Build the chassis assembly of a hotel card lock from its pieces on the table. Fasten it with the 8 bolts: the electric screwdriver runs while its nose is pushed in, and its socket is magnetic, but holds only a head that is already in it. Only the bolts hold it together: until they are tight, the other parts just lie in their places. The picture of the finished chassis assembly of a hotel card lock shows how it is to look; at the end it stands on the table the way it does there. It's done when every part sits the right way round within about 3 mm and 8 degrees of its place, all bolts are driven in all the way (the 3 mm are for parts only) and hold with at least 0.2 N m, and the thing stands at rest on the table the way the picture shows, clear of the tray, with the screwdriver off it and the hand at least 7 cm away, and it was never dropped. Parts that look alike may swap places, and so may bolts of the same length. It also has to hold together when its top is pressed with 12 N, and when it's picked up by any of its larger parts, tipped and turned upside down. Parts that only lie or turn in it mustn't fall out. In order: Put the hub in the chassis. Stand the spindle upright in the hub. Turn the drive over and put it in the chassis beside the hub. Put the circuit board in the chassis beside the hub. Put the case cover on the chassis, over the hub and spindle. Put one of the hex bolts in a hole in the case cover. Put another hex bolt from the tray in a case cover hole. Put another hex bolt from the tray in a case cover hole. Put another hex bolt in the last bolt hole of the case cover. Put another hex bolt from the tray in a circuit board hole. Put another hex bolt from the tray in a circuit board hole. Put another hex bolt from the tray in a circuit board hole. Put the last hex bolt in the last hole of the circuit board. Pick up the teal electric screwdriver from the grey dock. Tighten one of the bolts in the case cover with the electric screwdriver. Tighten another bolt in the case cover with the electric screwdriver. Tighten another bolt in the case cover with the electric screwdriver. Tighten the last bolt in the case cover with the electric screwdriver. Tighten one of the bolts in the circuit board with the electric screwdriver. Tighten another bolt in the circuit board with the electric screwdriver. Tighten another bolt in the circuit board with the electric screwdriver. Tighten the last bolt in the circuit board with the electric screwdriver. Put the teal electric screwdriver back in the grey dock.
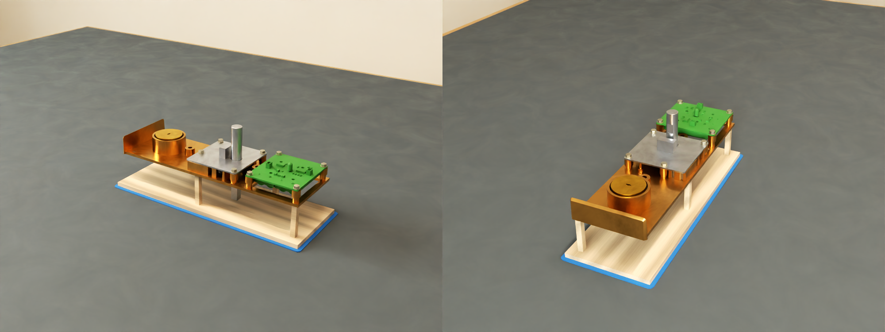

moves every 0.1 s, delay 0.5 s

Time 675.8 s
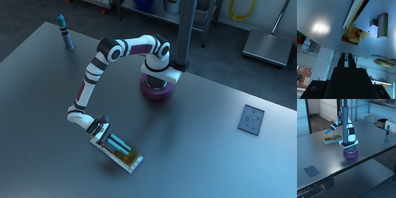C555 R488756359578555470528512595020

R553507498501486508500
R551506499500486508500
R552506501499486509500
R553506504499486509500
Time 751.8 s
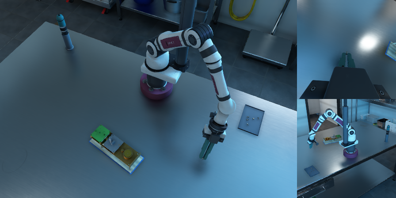C555 R549766360467584456406470512006

R443492510515486528500
R444493512518487528500
R447494514520488528500
R449495517522490528500
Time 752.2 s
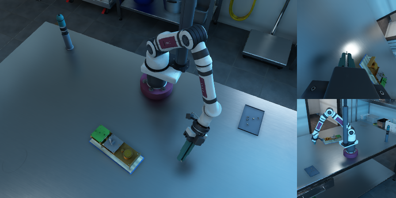C555 R529765359452575454420441487006

R452495519524491527500
R454495522527492526500
R456494524529494524500
R457494526530496523500
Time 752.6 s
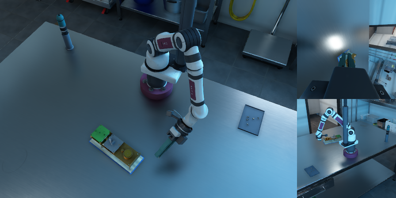C555 R503763364433561459458422454006

R459494528531497522500
R463496528531498519500
R468499526530499516500
R475504523526500513500
